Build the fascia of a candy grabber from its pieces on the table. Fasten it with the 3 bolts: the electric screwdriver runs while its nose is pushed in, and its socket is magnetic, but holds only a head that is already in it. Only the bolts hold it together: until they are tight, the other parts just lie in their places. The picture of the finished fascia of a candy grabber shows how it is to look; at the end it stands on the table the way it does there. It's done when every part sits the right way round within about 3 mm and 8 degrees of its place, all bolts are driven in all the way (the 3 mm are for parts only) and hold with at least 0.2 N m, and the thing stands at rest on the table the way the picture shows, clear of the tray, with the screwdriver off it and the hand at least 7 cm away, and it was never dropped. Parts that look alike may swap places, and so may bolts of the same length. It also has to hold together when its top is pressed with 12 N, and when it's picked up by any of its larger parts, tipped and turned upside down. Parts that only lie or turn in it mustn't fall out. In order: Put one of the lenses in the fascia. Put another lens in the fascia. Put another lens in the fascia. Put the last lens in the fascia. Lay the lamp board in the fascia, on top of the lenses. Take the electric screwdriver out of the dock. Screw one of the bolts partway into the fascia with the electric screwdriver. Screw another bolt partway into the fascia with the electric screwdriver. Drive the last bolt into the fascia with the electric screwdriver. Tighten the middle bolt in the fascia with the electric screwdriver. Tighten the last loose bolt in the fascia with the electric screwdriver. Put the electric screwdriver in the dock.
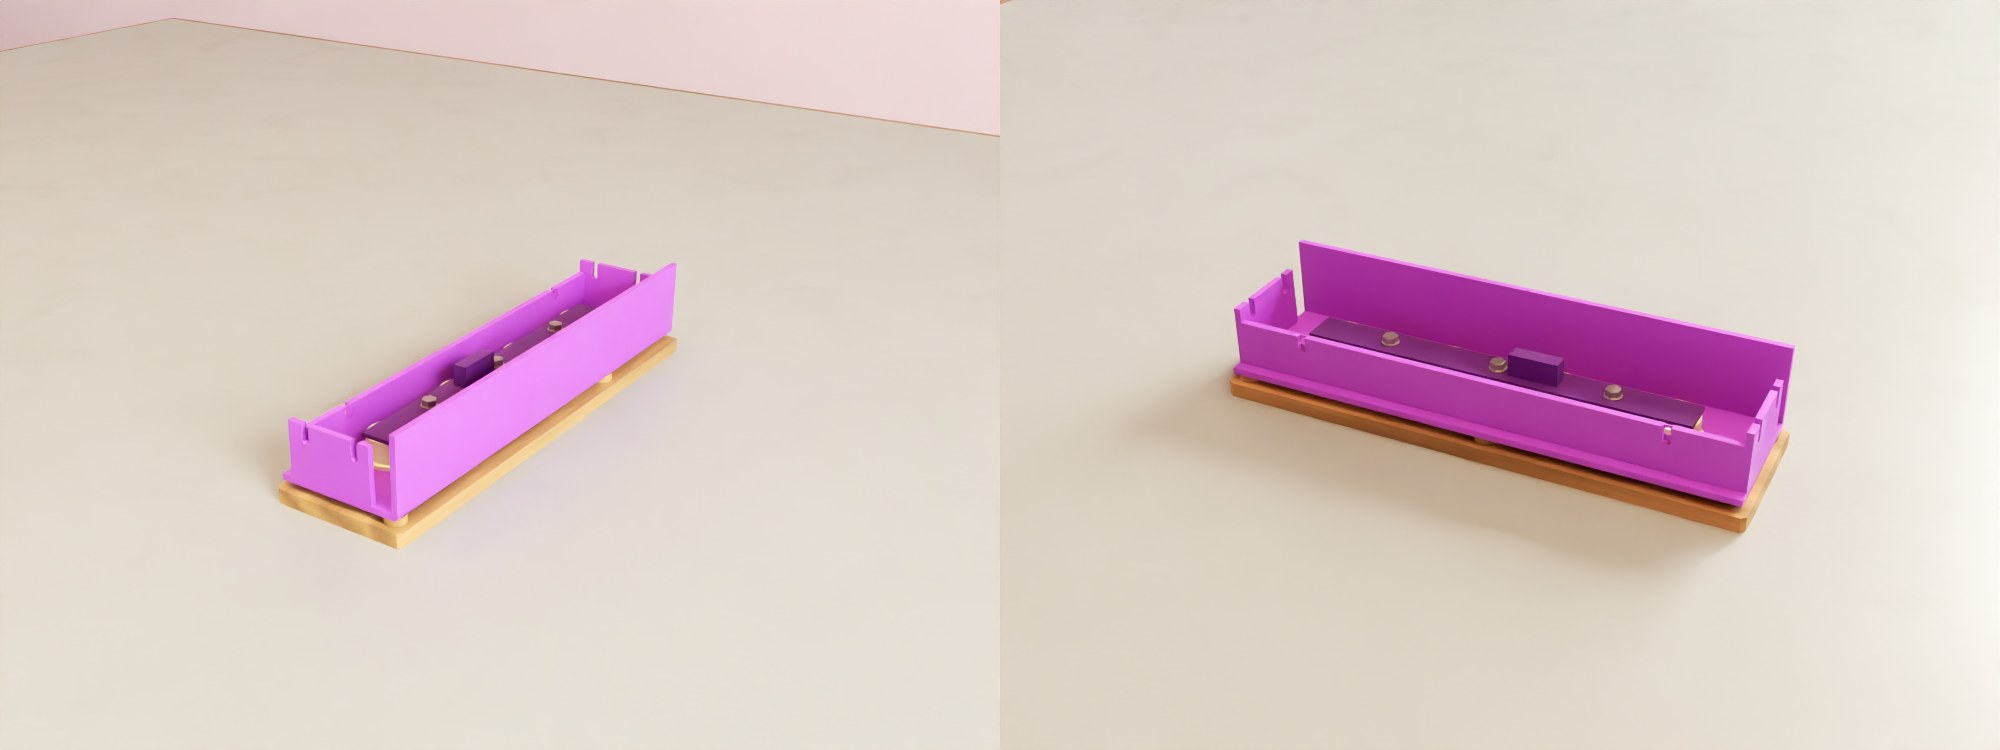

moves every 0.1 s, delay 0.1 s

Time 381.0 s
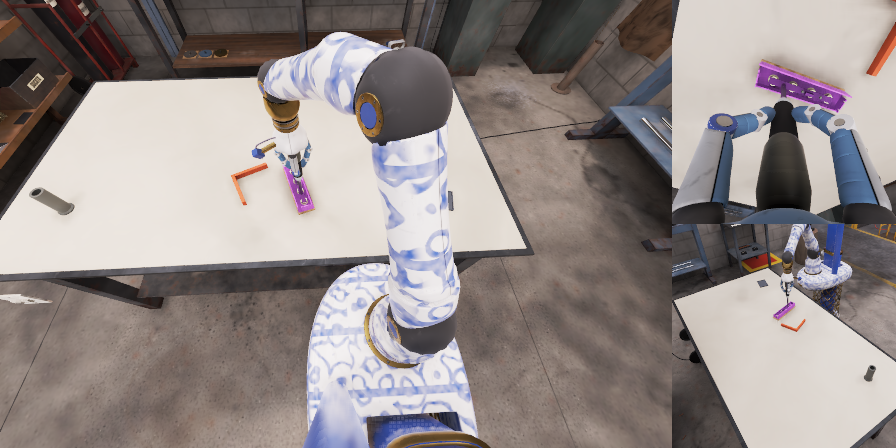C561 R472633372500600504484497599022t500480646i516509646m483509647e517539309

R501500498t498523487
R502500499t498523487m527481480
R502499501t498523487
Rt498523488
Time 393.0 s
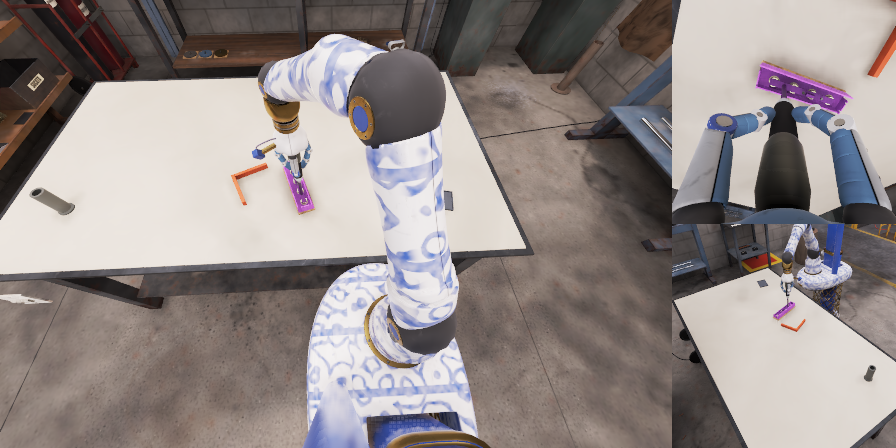C561 R472633372500600501484499599022t500480646i516509646m483509646e515540310

Rt500499500i501500500m499500500
R500501500t500499500i501501500m499501500
Rt500498500i501501500m499501500
Ri501501500
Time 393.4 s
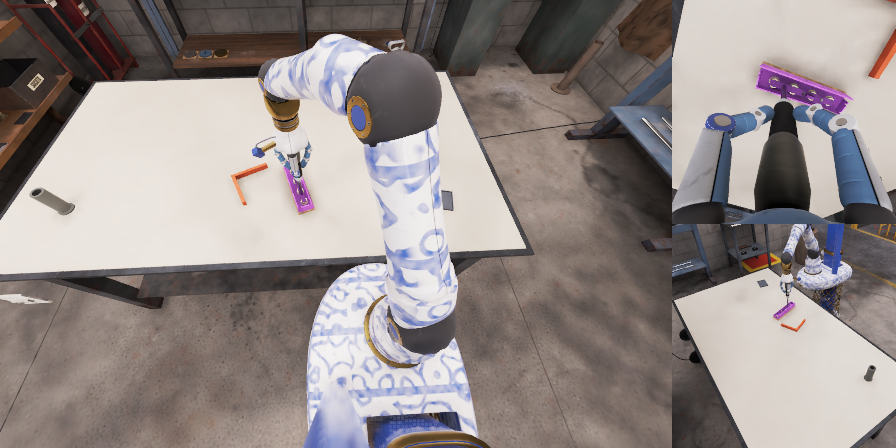C561 R472633372500600500484500599027t500478646i518510646m481511647e515540310

Rm499500500
hold
R500497500t500501500
R500488500
R501480500t500498500i503501500m498501500
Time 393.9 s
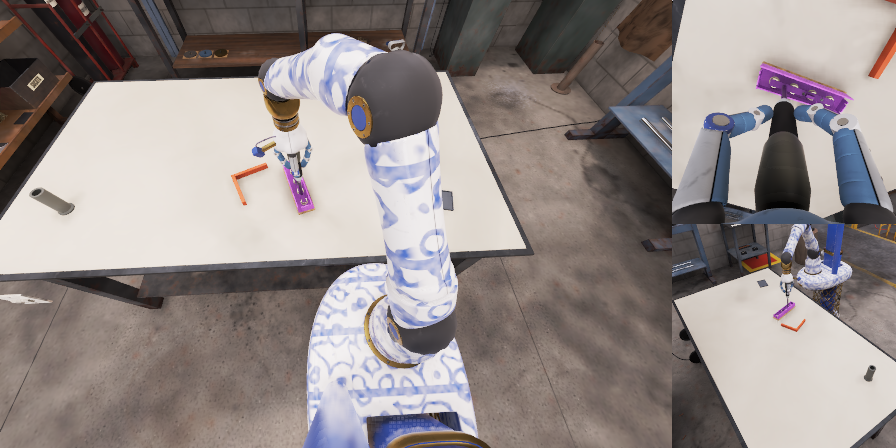C561 R472632372500600500484500599029t500478646i519511646m480511647e515540309

R501477500t500497500i503502500m497502500
R500479500i503502500
R499483500t500498500i502501500
R500488500
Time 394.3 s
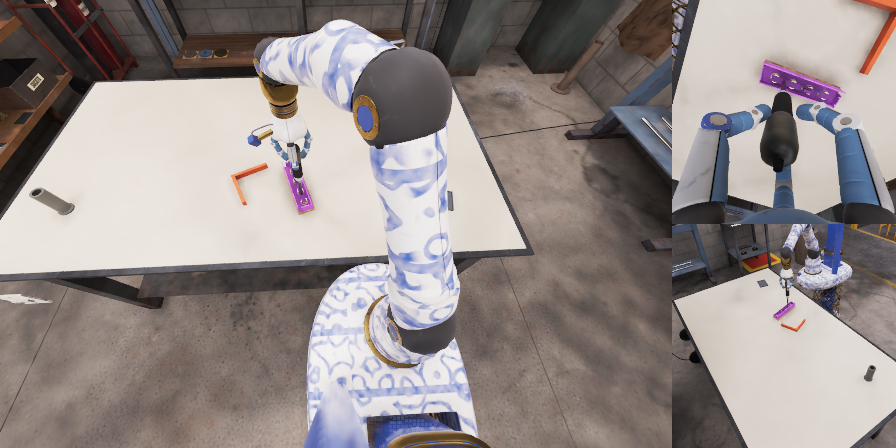C561 R472623372500600500484500599035t500475646i522513646m477513647e516538307

R500493501
hold
hold
Rt500501500i499499500m503499499
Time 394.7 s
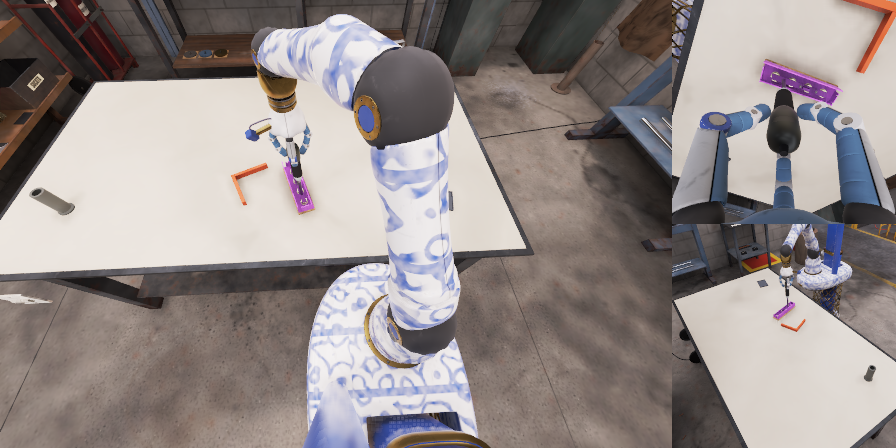C561 R472621372500600500484500599036t500474646i522513646m477513647e517538307

Rt500504500i496498500m506497499
hold
Rt500502500i498499500m501500500
Rt500506497i491495496m509495496
Rt500515493i480488489m520489489
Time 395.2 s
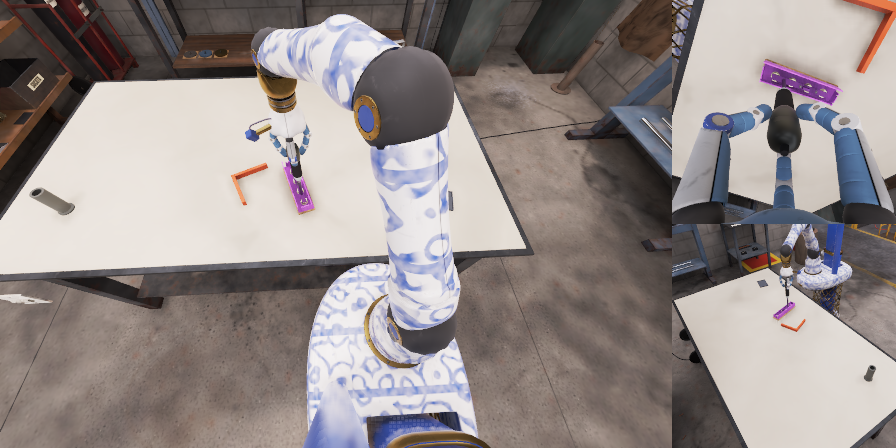C561 R472621372500600500484500599032t500476647i521512647m479512647e517538307

Rt500523488i471483481m529483481
Ri472484482
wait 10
R500500499m527484482
R500502499500501500500
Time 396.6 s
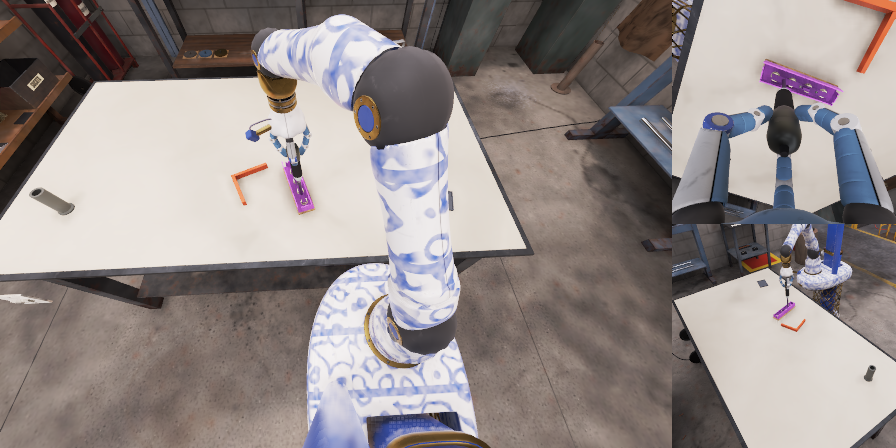C561 R472621372500600500484500599029t500477646i520511646m481511646e517538307

R500503500
R500505500500501500500
R501505500500501500500
R501504500500502500500t500521490m526484483
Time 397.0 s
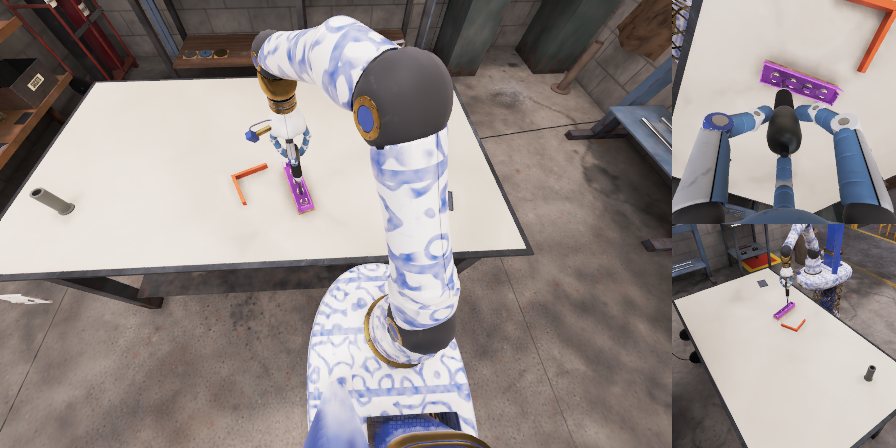C561 R472622372500600501485499599029t500478645i520511646m481511646e516538307

Rm526483483
R500504500
R500504500499501500500
Ri472486483
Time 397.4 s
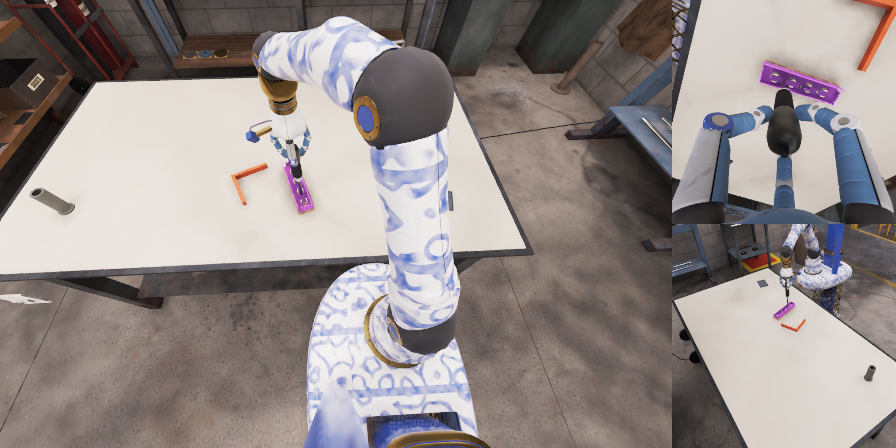C561 R472622372499600501487499599028t500477645i520511646m481512646e516538307

R500503500500502500500
hold
hold
R500504500500501499500i473484483
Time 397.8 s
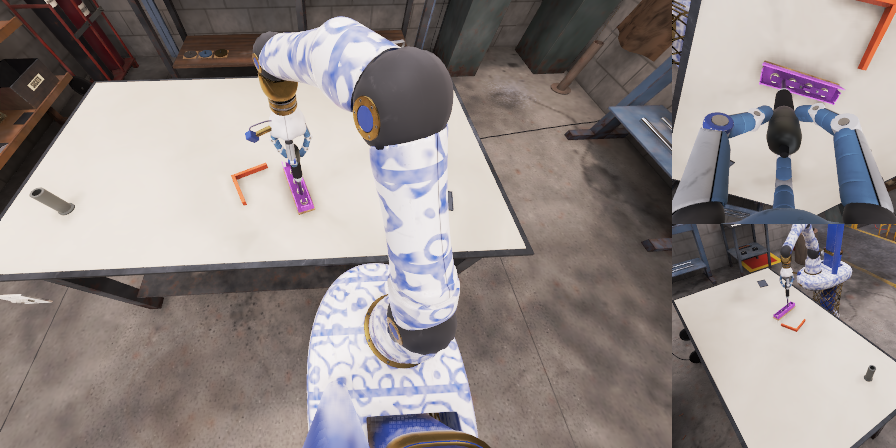C561 R472622372499600500489499599029t500477645i519512646m480511646e516538307

Rm527485483
R500504500499502500500i474483483
hold
R500503500500501500500
